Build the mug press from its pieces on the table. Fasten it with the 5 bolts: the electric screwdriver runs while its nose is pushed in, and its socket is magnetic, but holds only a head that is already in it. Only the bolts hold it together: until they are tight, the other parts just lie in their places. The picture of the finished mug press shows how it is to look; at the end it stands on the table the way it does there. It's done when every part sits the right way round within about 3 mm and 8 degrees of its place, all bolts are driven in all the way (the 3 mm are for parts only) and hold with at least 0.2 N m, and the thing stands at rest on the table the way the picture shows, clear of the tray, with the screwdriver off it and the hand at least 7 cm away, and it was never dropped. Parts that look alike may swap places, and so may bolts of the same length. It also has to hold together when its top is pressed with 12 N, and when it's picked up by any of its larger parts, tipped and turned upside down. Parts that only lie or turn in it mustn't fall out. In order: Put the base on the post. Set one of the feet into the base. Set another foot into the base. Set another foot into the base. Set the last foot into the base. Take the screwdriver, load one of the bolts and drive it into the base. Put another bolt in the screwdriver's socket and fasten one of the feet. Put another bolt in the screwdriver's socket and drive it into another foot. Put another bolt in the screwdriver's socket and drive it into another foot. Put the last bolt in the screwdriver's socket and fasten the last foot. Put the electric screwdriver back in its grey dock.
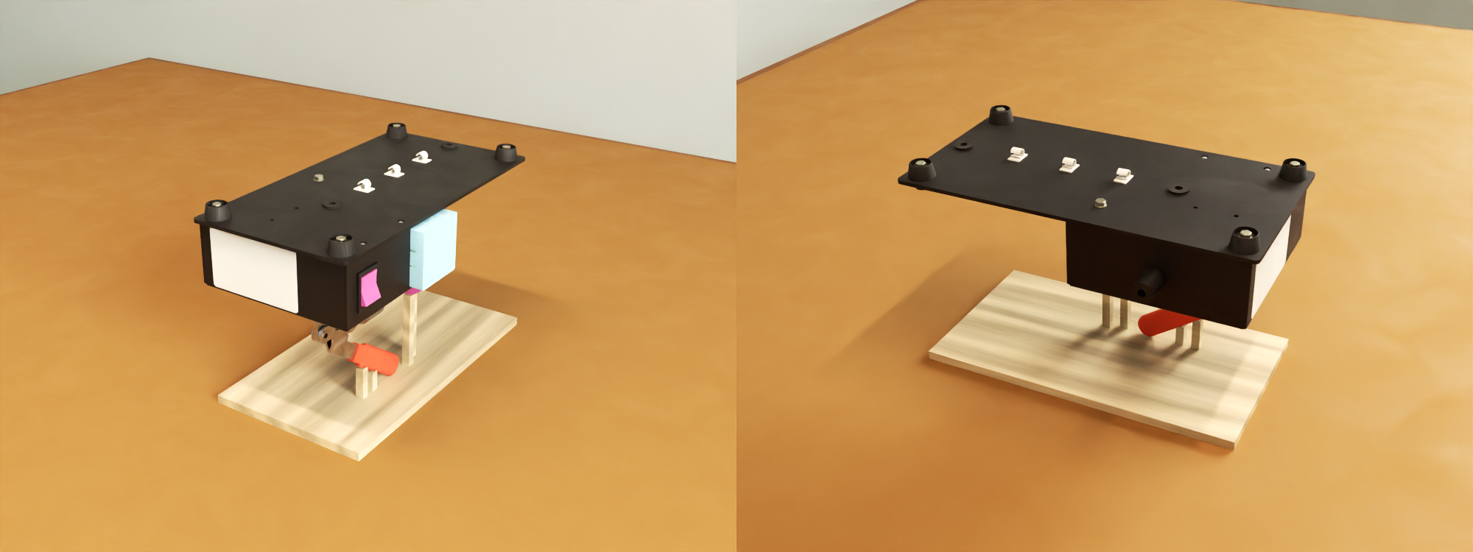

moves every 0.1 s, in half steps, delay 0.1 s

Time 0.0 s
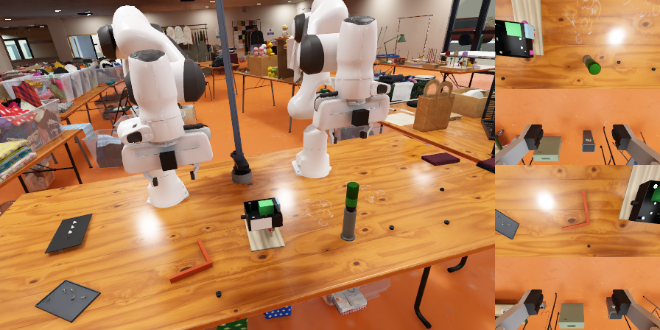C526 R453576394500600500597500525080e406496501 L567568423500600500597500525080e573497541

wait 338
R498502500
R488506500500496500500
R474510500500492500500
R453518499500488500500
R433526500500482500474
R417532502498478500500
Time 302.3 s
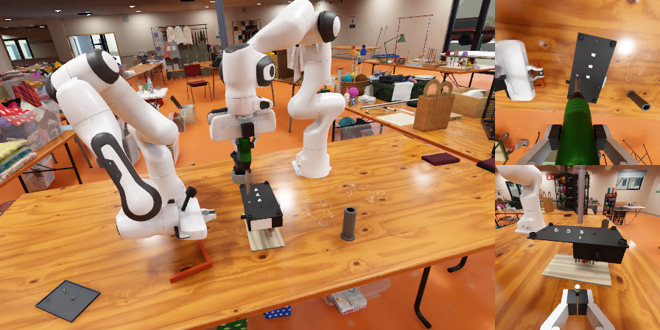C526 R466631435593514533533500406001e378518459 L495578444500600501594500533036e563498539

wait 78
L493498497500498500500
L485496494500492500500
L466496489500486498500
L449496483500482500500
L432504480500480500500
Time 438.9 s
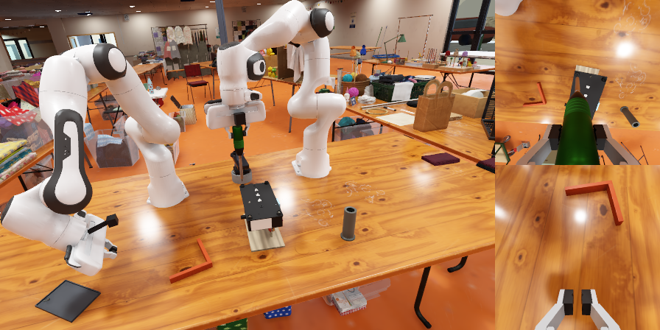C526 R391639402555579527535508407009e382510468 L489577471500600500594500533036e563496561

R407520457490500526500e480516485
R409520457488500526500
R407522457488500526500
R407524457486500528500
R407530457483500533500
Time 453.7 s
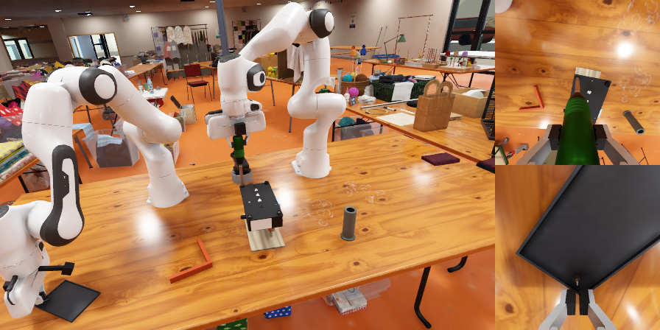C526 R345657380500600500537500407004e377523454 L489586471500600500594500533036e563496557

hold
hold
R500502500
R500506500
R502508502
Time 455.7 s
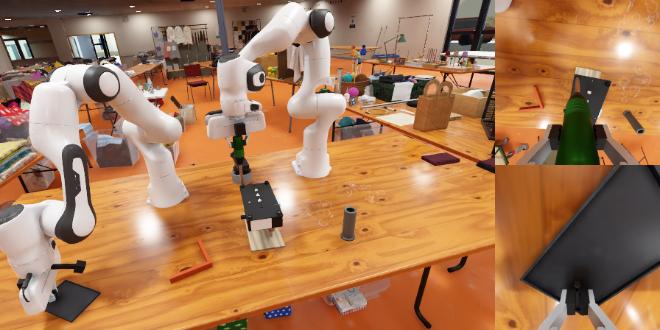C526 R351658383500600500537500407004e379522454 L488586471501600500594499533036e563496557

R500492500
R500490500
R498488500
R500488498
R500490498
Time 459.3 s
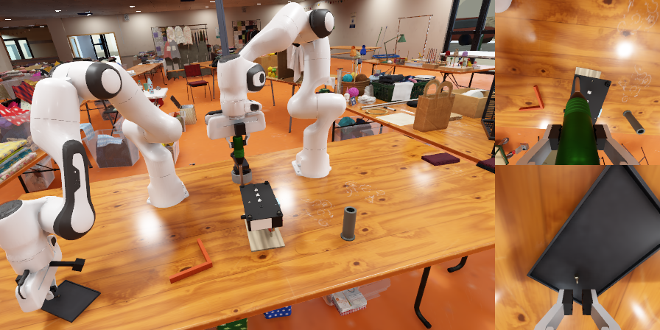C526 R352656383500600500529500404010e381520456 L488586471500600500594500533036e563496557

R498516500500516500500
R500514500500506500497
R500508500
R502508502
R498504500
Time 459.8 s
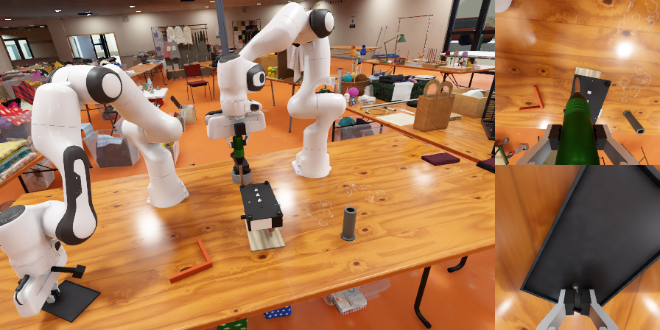C526 R351659383500600500519500402004e381523453 L488586471500600500594500533036e563496557

hold
hold
hold
R502500500
hold
R504500501e492498503
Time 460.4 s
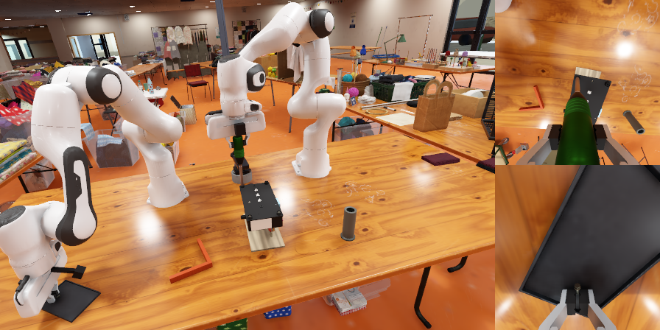C526 R351660383499600500520500402004e381523453 L488586471500600500594500533036e563496557

hold
hold
R502500500
R500500500500500500495
hold
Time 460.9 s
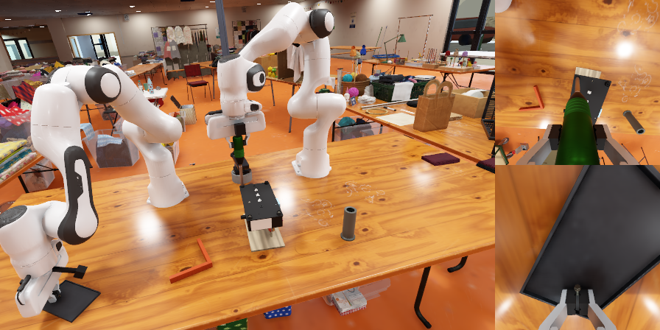C526 R352660384499600500520501402004e380523453 L488586471501600500594500533036e563496557

hold
L502510500
hold
hold
L500510502
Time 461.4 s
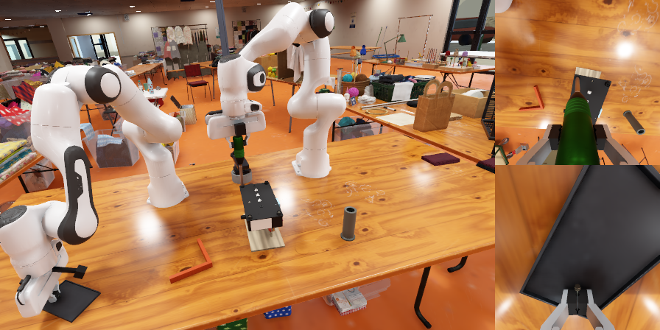C526 R352660383499600500520500402001e380523453 L489586471500600500594500533036e563496557

hold
hold
hold
hold
hold
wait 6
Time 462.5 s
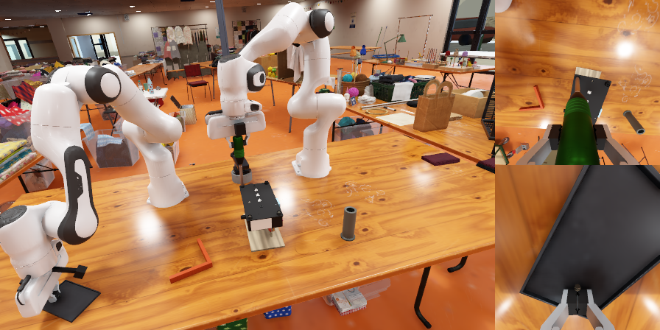C526 R352660383499600500520500402001e380523453 L489586471500600500594500533036e563496557

hold
hold
hold
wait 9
R500496500 L500508500
R500492500500500498500 L500504500
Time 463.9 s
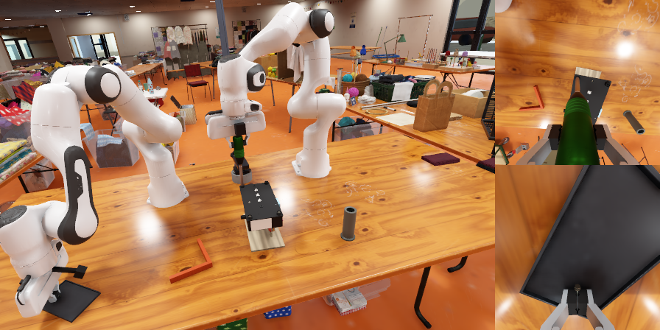C526 R352660383499600500520500402001e380523453 L489586471500600500594500533036e563496557

R507480503501500494500 L500496500
R517468508504500485500 L500488500
R534454513506498475500 L500476502
R552450525511496464500 L500460500
R571452532512496460500 L498456500
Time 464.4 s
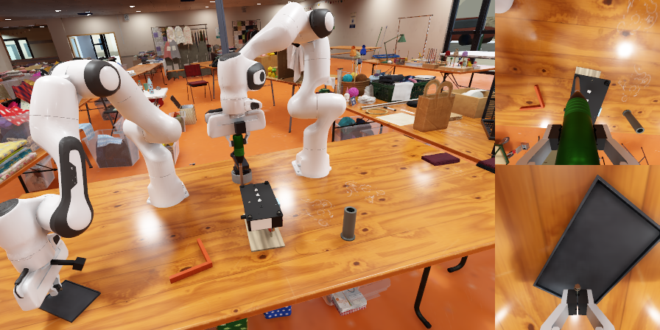C526 R356653385509600503520501402001e379518458 L489584471500600500594500533036e563496559

R589458539512498460500 L500468500
R596464544511498462500 L500478500
R598470546509498466500
R598476546509498468500
R600478546508496471500
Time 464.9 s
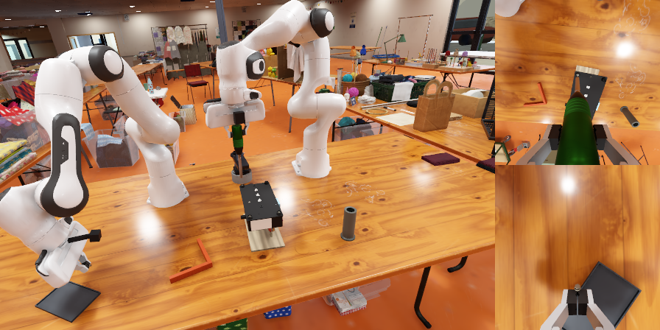C526 R378643395541590512523502403001e380511468 L489576471500600500594500533036e564496561

R598480546508498473500
R602482545508498474500
R602484545508498474500
R600486546508496473500
R598486546508498473500
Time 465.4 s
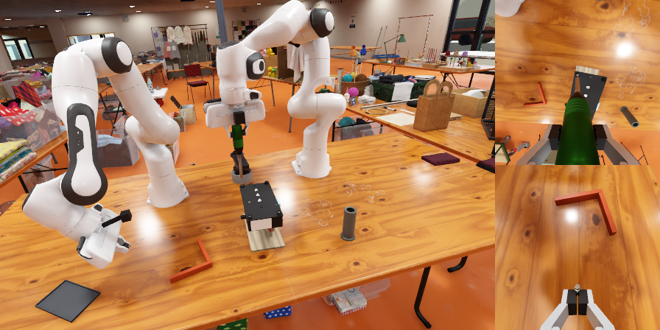C526 R405637408561577518526503403001e386506473 L489577471500600500594500533036e564496561

R600488548508498474500
R602488545506498475500
R600488546508498473500
R600488546508498473500e503504491
R600488544508496471500
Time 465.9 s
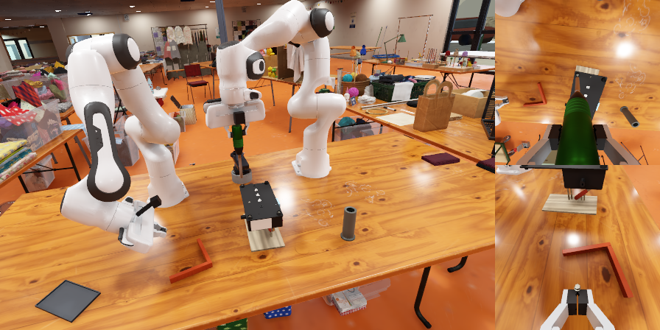C526 R431634420577559524528503404001e391505474 L489577471500600500594500533036e564496561

R600490544509496468500
R598492544511498464500
R591492541511498462500
R580494537511498462500
R563496527509498468500
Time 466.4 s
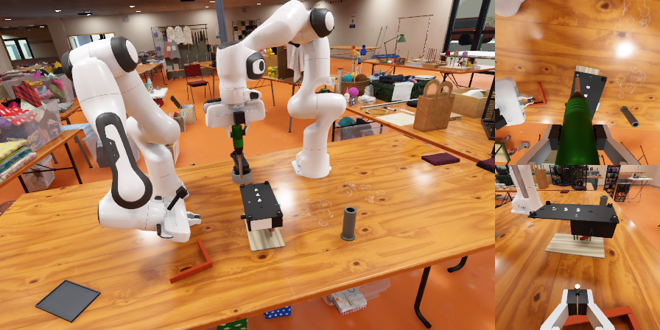C526 R457631431590533530532501405001e390509467 L489577471500600500594500533036e564496561

R541498518509500476500
R520498509504500485500
R507500503
hold
hold
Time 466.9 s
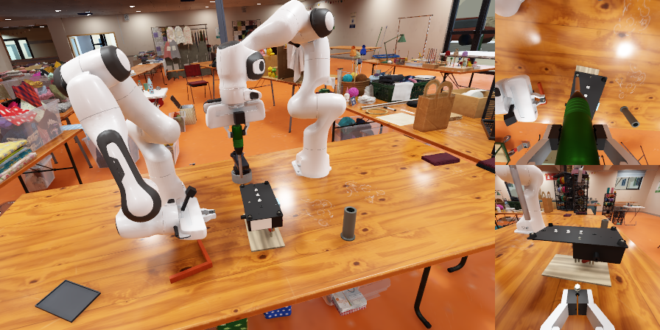C526 R466631435594514532533500406001e386515459 L489577471500600500594500533036e564496561

hold
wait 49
L497498494500504500500
L492496487500508500500
L483494470500514500500
L475494451500522500500
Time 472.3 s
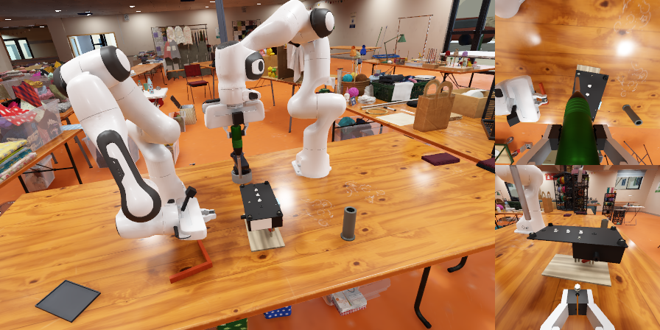C526 R466631435594514532533500406001e386515459 L487576469500600500596500529036e563496559

L466498432500526500500
L456502420500528500500
L451510412498528502500
L450518410498528502500
L455520418498526502500
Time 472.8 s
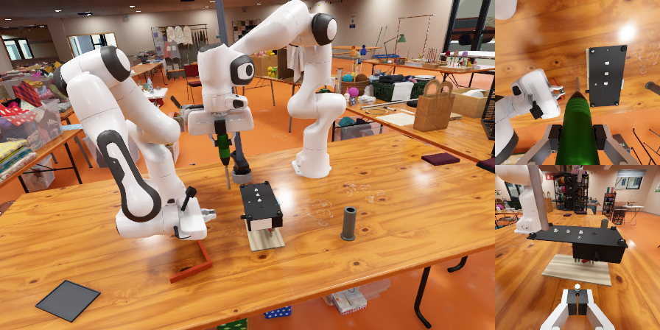C526 R466631435594514532533500406001e386515459 L477577449500600500600500504036e560499536

R500500500 L461522429500526500500
L470520448498522500500
L481516468498516500500
L487506484498510502500
L495502495
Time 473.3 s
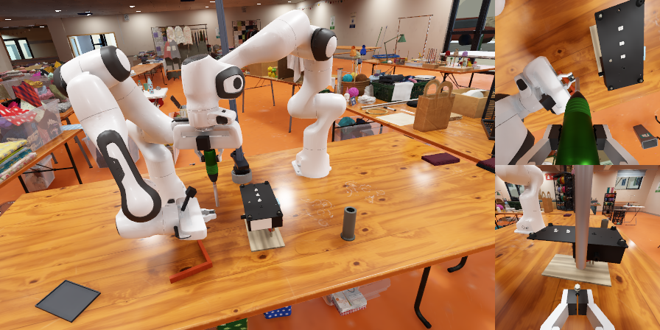C526 R466631435594514532533500406001e386515459 L469583434501600500599499484036e555508516

hold
hold
hold
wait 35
L496500501
L492506503
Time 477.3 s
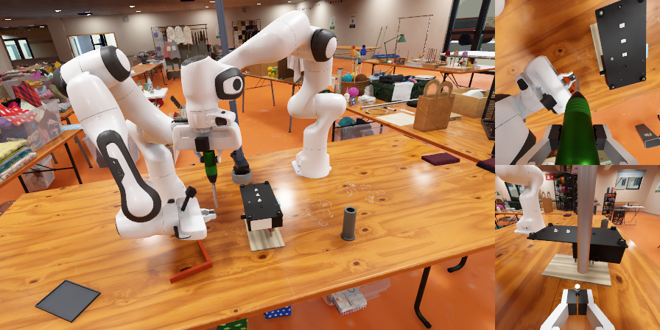C526 R466631435594514532533500406001e386515459 L469583434500600500599500484036e555509515

L488510504500502500500
L490512501
L492508501
hold
L498498500
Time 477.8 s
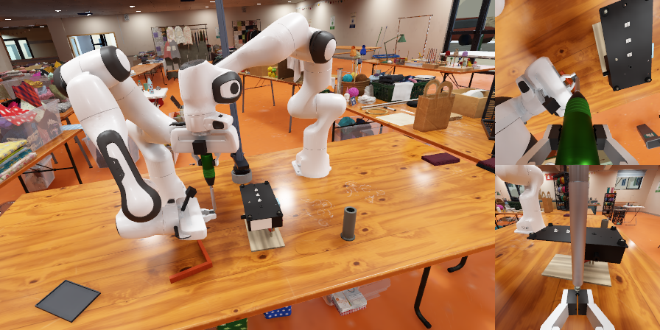C526 R466631435594514532533500406001e386515459 L466586435500600500599500483036e554510514

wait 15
L500500500
L500502498
L500504498
L500504500500498500500
L500504500500496500500
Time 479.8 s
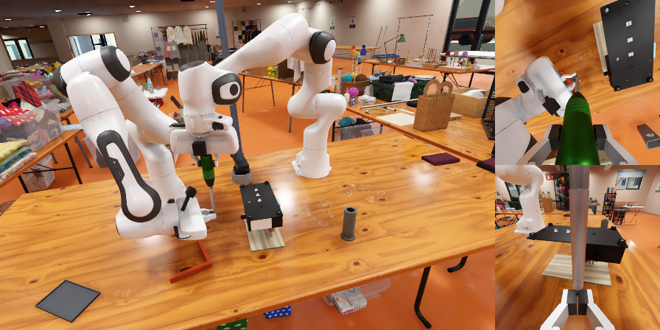C526 R466631435594514532533500406001e386515459 L466586435500600500599500483036e554510514

L500504500500492500500
R500498500 L500500500500490500500
L500500500500488500500
L500500500500488500500
L500502500500488500500
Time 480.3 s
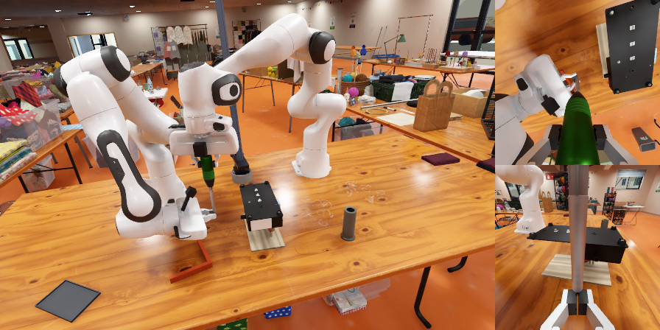C526 R466631435594514533533500406001e386515459 L466587435500600500600500490036e553510514

L500502500500488500500
L500500500500486500500
L500500500500486500500
L500500500498490500500
L500500500500494500500
